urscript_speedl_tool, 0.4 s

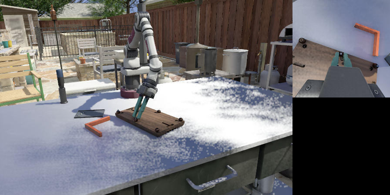R -55 392 935, -39 82 -41, -81 -10 58, 15. Camera 444, -1 31 95, 100 3 0

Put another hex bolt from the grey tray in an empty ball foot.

speedl(in_tool([0.022, 0.009, -0.031, -0.01, -0.02, 0.02]), a=5)
rq_move(195)
